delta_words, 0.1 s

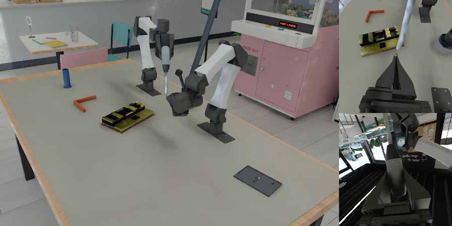R -6 412 1358, 9 3 -100, 100 0 9, 37. L 11 563 1254, -58 52 63, 81 25 54, 2. Camera 723, 1 45 89, 100 -3 0

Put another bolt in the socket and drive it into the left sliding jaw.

R tipaway 0 close 10 L right 0 close 2
